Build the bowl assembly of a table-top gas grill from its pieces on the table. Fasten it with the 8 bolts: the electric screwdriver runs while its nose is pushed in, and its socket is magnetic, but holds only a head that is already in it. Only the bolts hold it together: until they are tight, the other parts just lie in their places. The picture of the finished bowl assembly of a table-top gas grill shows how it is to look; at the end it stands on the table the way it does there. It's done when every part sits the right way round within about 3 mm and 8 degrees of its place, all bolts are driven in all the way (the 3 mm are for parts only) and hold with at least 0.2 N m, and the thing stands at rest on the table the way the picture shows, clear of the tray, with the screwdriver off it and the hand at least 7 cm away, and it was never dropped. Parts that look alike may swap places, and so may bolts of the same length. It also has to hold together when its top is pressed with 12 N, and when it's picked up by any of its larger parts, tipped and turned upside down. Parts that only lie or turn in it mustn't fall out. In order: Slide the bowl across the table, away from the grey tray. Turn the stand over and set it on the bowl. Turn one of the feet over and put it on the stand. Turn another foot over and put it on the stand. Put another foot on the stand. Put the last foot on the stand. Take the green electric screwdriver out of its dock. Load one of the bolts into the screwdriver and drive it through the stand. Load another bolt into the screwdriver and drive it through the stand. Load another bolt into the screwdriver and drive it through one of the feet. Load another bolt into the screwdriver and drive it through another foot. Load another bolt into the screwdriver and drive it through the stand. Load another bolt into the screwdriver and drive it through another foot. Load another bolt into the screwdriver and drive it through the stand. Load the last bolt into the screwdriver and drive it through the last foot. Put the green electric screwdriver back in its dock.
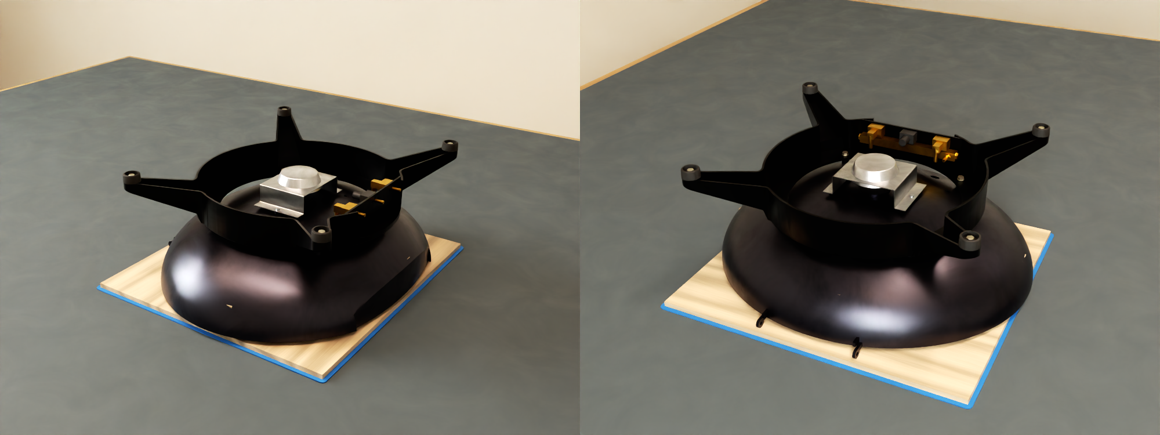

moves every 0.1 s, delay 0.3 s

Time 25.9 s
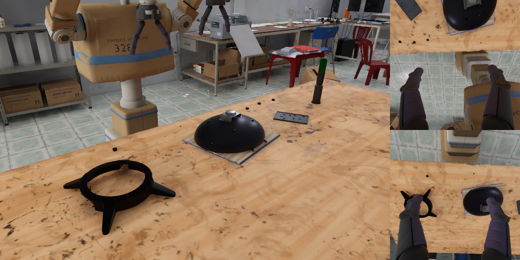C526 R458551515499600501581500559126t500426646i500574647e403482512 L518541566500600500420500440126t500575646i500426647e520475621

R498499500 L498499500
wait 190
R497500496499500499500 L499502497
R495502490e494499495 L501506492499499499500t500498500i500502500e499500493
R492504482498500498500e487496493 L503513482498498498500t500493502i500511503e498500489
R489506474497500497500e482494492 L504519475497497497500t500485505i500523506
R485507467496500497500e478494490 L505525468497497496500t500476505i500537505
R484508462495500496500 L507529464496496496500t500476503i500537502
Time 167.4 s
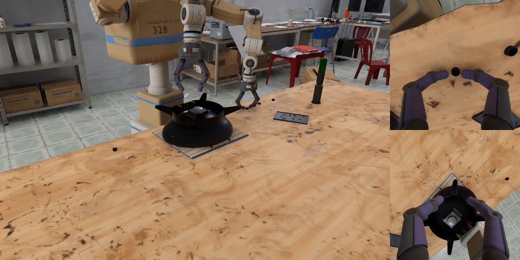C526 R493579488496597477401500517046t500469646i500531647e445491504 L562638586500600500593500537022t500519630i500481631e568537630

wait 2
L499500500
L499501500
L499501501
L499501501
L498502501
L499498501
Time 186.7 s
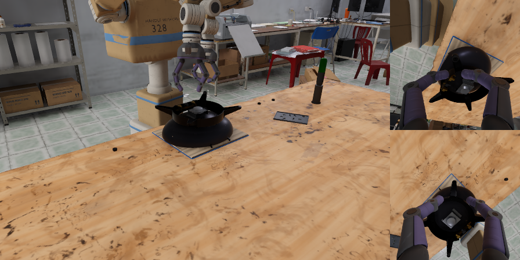C526 R491579487495597477402499518046t500469646i500531647e443490502 L506596558493598484592500460022t500520630i500481631e548510602

B491440485
B491439485
B491439485
B491444486
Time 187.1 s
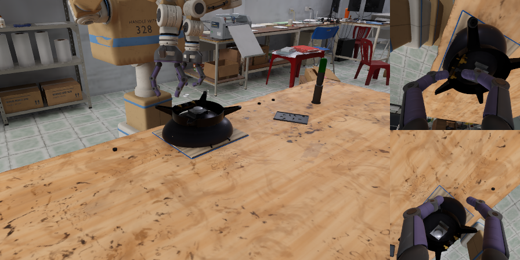C526 R470579473495597478402500521046t500469646i500531647e424490490 L488596544493599484590500457022t500520630i500481631e532510587

B493453488
L501498503 B495464491
B497475494
B498488497
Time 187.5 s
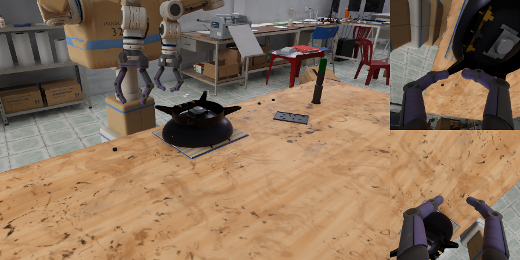C526 R445579458494597478403500525046t500469646i500531647e400490477 L466596527492599485588500453022t500520630i500481631e512510569

B499491498
B499482496
B498468493
B498457491
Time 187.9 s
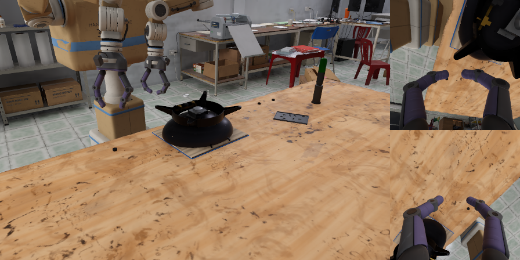C526 R434579451494597478404500527046t500469646i500531647e390490472 L456595520492599485587500451022t500520630i500481631e503510562

B497446489
B497439487
B496436485
B496438485
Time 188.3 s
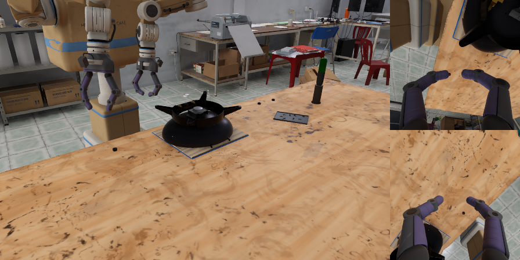C526 R426579446493597478404499528046t500469646i500531647e377491464 L449596515491598485587500450022t500520630i500481631e492510552

B496439486
B497448489
B498456490
B499470493
